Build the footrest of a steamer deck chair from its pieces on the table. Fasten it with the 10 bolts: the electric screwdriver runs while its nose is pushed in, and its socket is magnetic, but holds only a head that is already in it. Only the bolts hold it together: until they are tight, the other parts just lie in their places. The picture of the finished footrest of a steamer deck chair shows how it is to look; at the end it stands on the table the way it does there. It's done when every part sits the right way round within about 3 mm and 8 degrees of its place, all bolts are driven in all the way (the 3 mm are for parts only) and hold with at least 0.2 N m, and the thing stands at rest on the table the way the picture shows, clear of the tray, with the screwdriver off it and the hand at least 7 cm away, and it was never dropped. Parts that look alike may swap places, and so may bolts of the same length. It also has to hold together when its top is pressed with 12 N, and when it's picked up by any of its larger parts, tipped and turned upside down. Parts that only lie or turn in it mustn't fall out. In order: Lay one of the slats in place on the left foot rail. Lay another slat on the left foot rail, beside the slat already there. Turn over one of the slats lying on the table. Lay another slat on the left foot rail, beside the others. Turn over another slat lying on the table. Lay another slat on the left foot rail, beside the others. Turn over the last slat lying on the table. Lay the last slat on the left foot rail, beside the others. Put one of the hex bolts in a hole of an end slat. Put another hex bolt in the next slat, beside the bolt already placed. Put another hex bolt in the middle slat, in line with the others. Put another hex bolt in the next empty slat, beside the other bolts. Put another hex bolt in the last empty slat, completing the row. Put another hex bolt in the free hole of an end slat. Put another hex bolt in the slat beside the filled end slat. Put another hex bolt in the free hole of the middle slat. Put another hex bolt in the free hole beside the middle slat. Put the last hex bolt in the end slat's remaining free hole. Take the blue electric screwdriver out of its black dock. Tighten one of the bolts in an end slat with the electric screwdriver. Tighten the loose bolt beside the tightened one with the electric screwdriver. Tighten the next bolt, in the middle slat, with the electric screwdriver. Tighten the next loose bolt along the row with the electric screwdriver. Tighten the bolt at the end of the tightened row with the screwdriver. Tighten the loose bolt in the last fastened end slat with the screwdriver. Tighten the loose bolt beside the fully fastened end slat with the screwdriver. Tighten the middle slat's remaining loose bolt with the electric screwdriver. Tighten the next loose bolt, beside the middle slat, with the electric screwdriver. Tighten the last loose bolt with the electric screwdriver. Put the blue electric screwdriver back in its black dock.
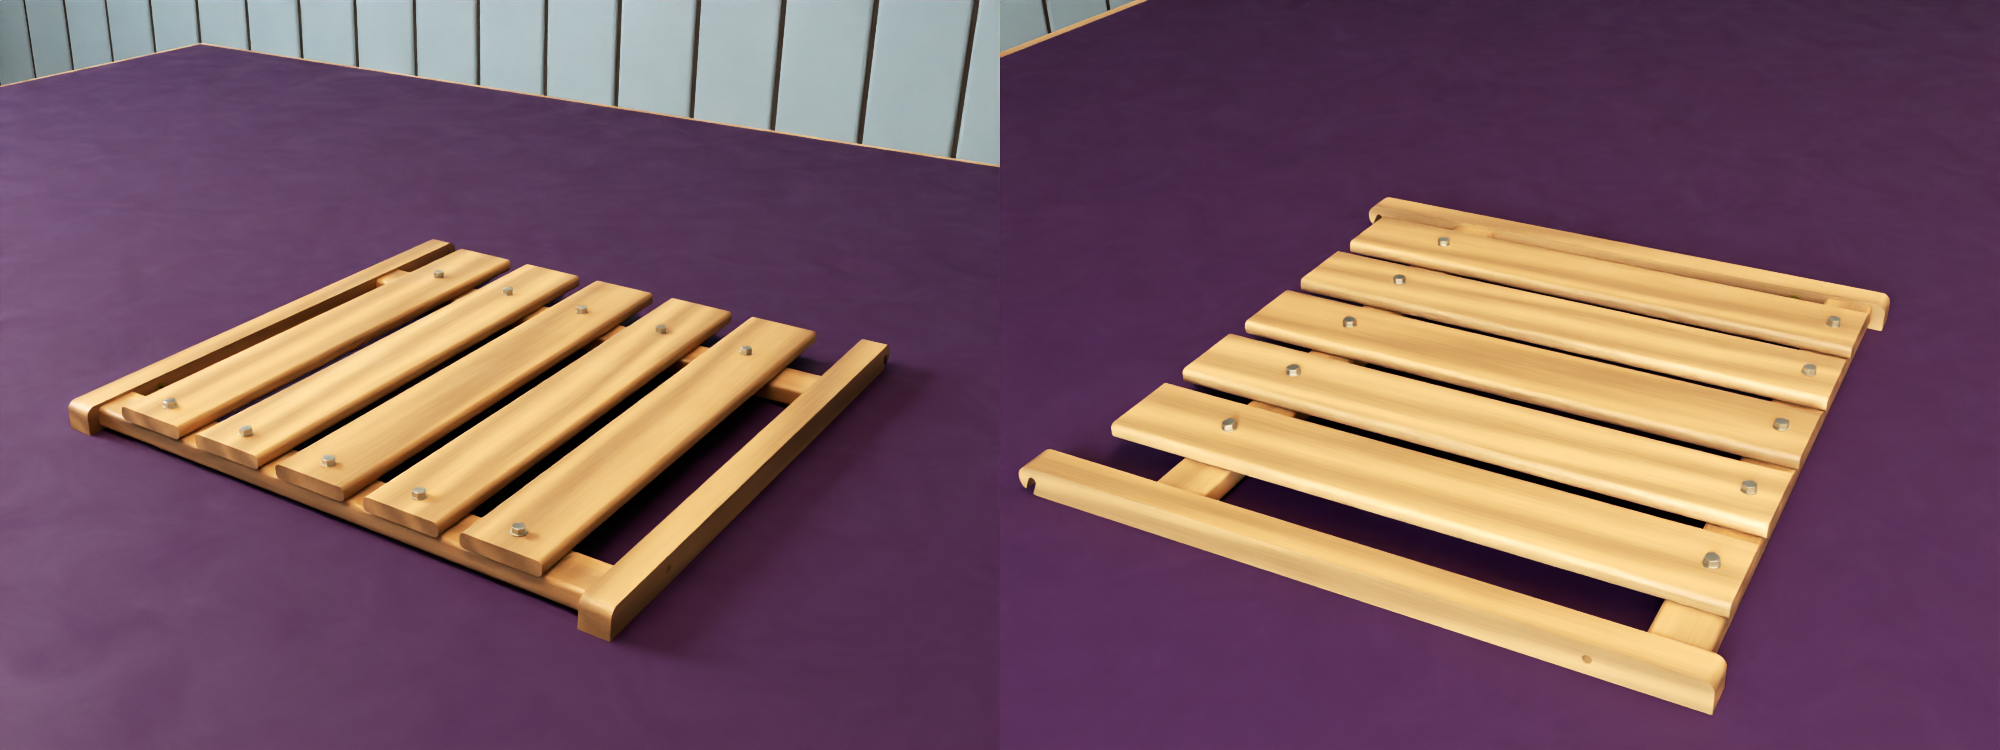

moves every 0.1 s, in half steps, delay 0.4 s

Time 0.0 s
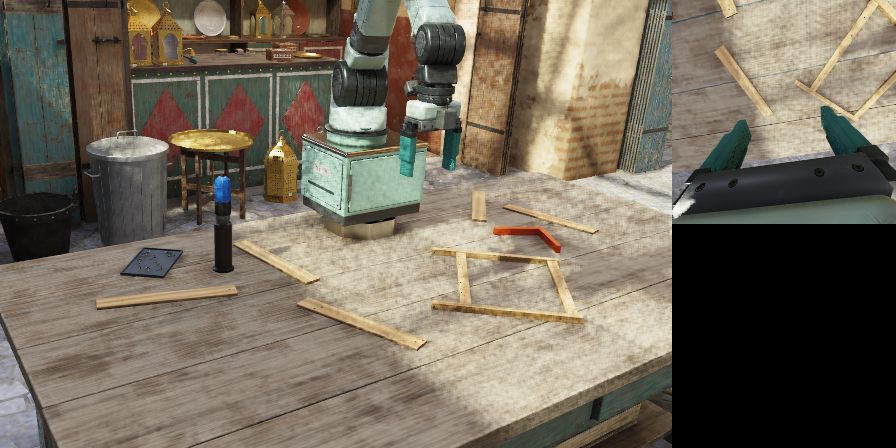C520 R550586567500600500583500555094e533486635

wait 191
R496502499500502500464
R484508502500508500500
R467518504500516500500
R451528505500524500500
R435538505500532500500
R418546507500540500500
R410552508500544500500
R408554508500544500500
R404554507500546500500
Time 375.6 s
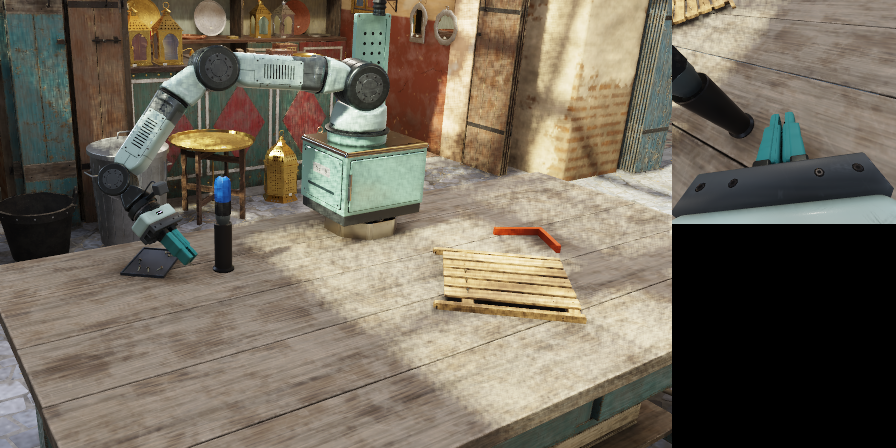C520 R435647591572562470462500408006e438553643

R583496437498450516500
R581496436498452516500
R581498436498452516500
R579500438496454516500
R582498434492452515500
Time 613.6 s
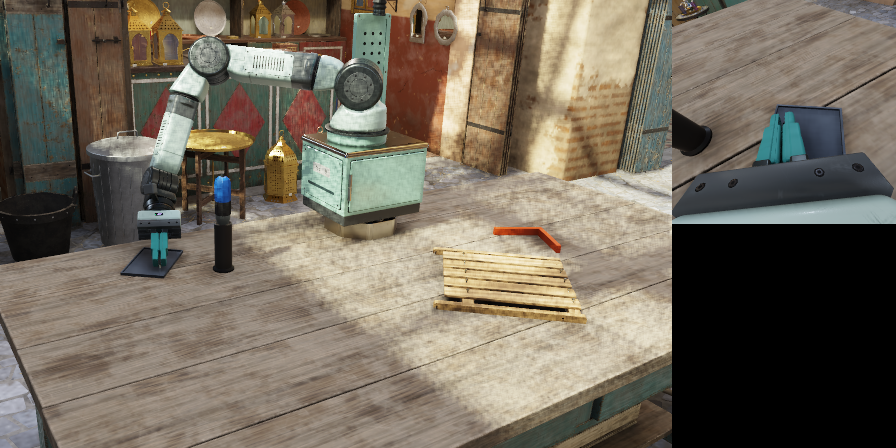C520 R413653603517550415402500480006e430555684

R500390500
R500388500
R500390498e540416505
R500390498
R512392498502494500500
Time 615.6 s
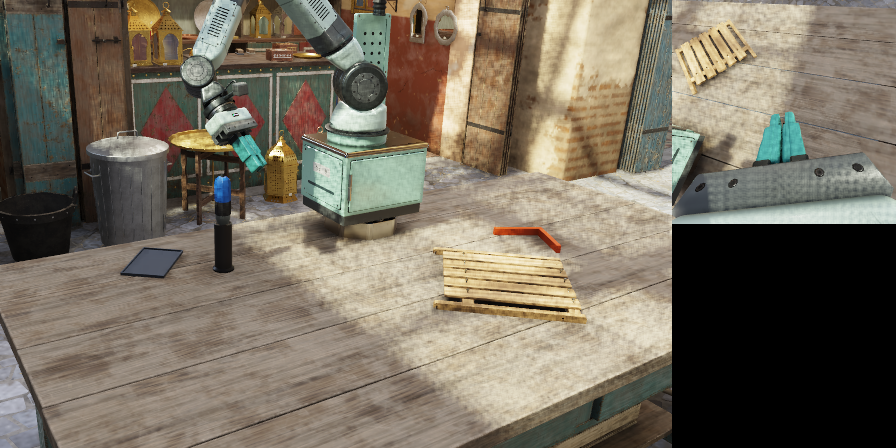C520 R471597599559573465449500414006e465493664

R606500490502452516500
R606502490500452516500
R608502495500452516500
R605502500498452516500e551494465
R604500504496452516500
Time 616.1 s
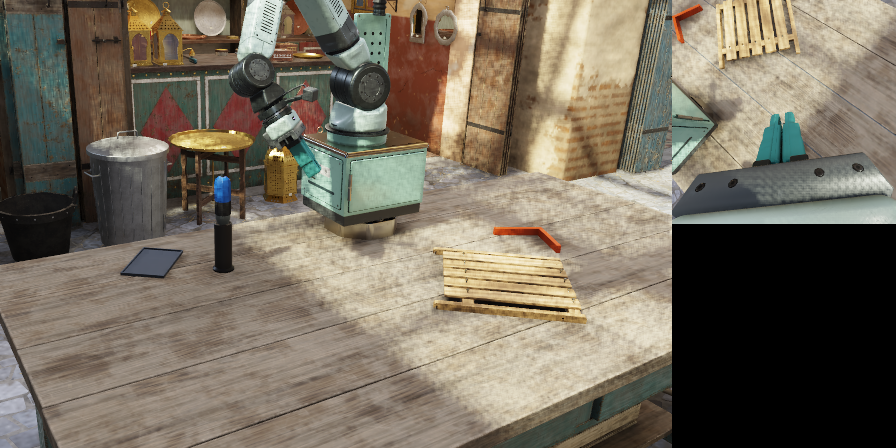C520 R500598596557582495491500400006e478488653

R606500508494450515500
R605502512494450515500
R607502517492450515500
R602502520490452513500
R602502524488452511500e559498484
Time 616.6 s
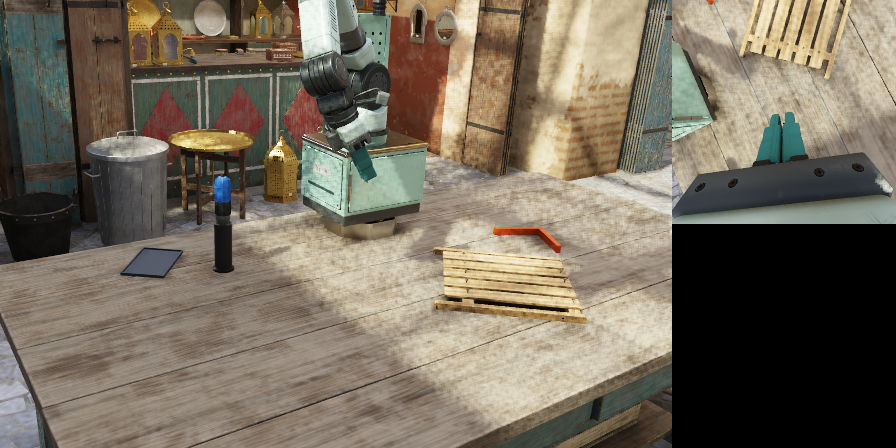C520 R527598596541590515535500406006e492486642

R603502528488452511500
R603500528488452511500
R603498528486452510500
R599498526485452508500
R601500526485452506500e562510488
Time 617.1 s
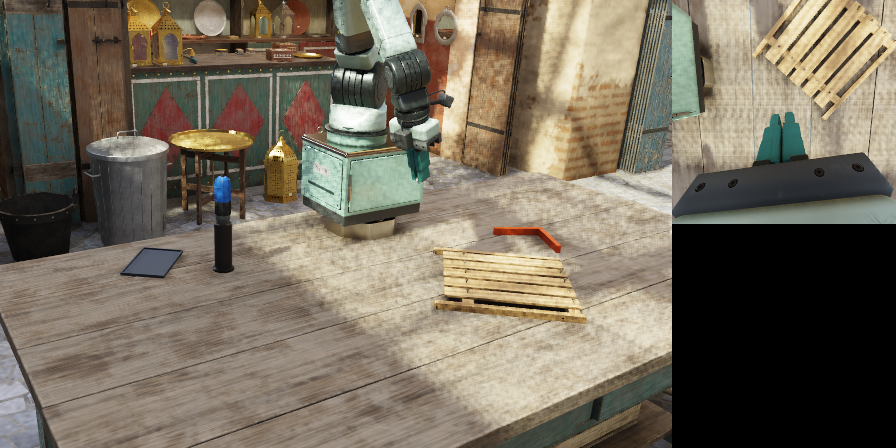C520 R555599601521595521572500431006e509485636

R605502527485452504500
R605500527483452504500
R605500527484452502500
R606500525484452500500
R606500525484452500500e565522495
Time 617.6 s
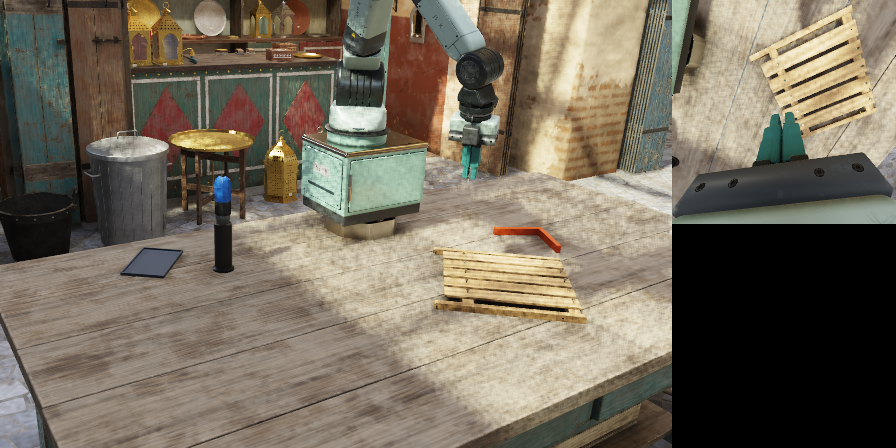C520 R582599608504599514595500469006e527486633

R607500527482452498500
R607500527482452496500
R607502527485452494500
R609506527485452494500
R592532523487460494500e561542494
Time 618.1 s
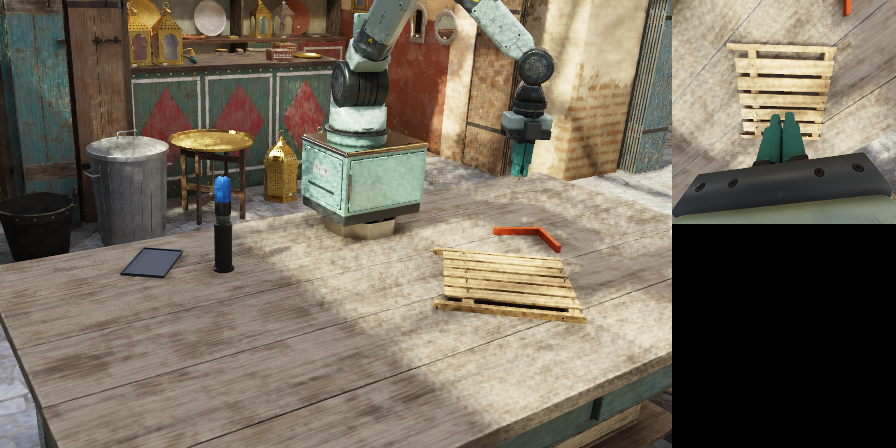C520 R610599614499600500599501512006e545491632

R572562518491468495500
R543590510495482495500
R518606504
R500614500500498498500
R496612499
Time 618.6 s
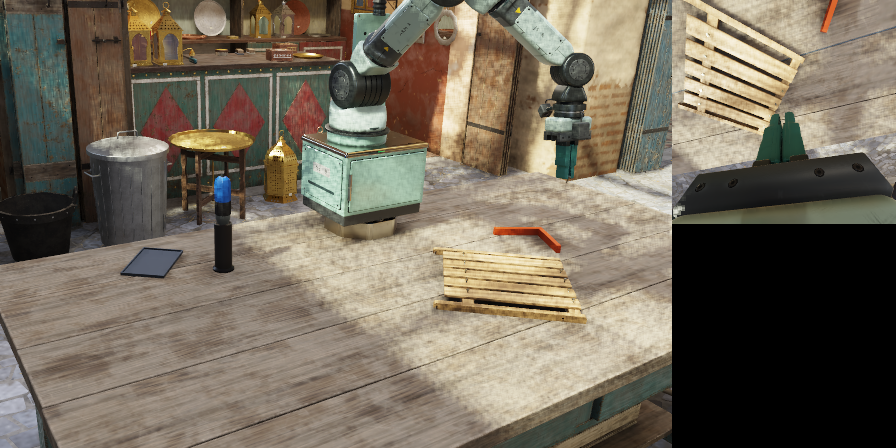C520 R636603621506599488586501550006e563499632

R498604500e542560488
R500592500
R500572500
R500552500
R500534498
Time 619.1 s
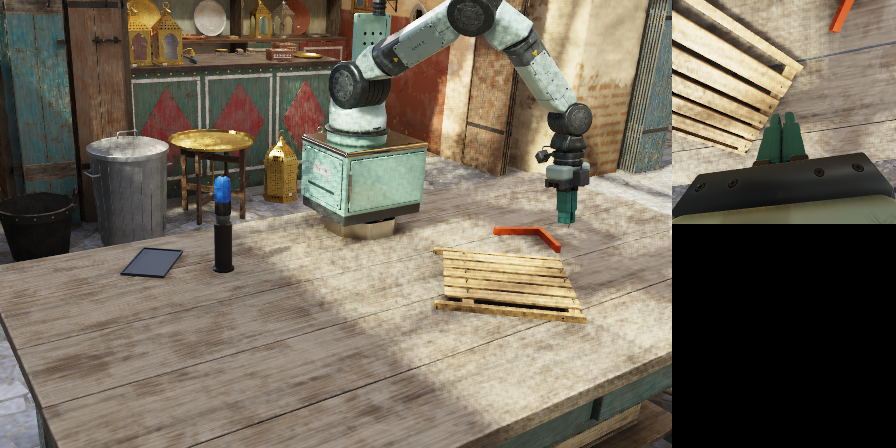C520 R640631622509599487583500556006e577513629

R500522500
R498514500
R500506500
R500504500
hold
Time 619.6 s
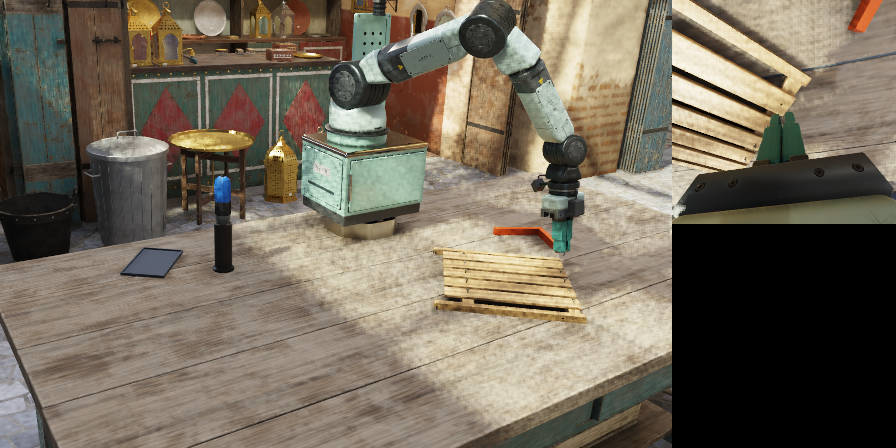C520 R640646622509599487583500556006e584524628

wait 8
R498500502
R495502505
R495504507
R495506507
R495506505
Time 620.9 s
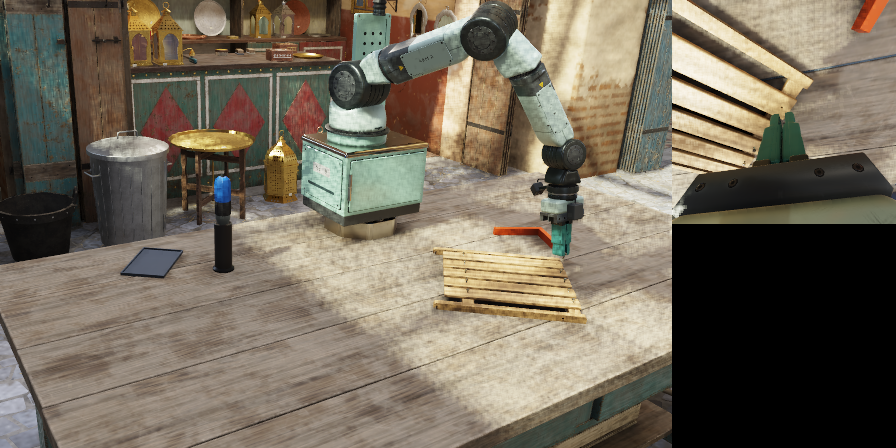C520 R640648622509599487583500556006e585525628

R495506505
R495506507
R495506507
R497508506
R498508502
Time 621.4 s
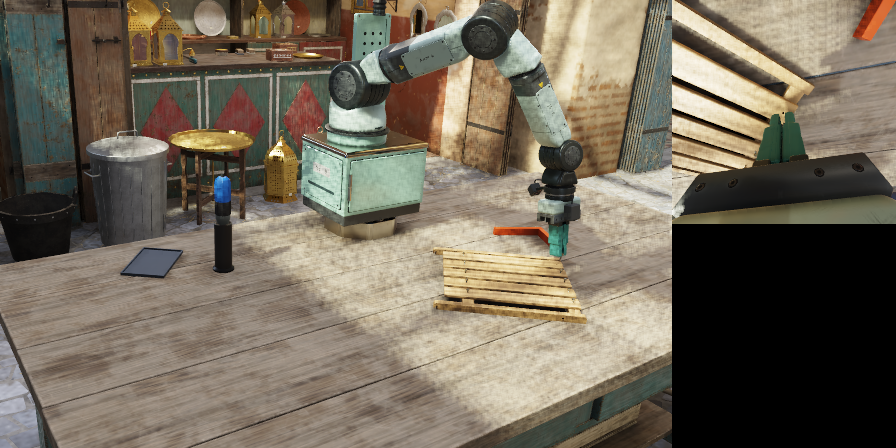C520 R639649623509599487583500556006e586525629

R498508500
R500508500
hold
R500504500e499506496
R500504500
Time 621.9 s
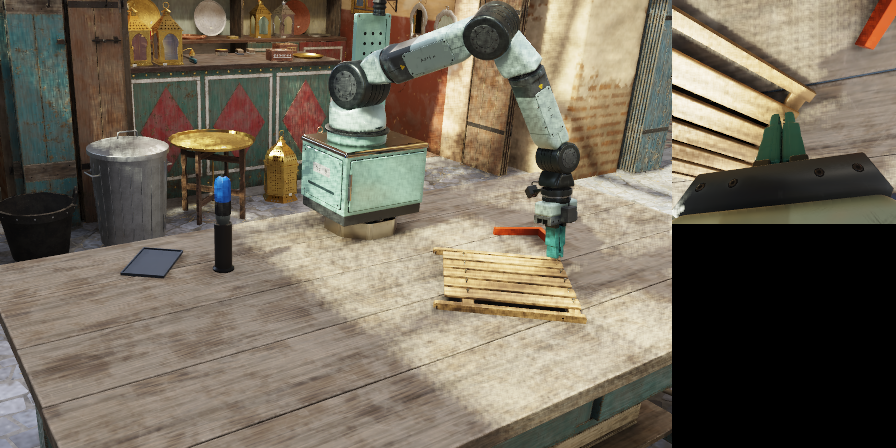C520 R638651625509599487583500556006e587525630

hold
R500502500498500500500
R500502500496500497500
R500504500494500497500
R500504500494500497500
